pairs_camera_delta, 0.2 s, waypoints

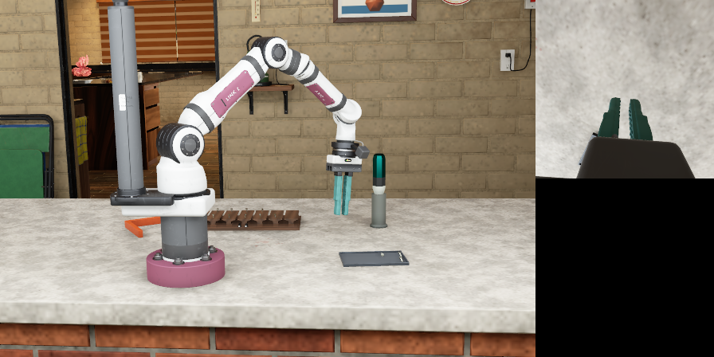R 185 80 1787, -5 100 8, 93 2 36, 10. Camera 487, -2 -98 -18

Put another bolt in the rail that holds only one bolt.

position x=+24 y=+7 z=-23 rotation rx=-8.1 ry=+4.4 rz=-3.8
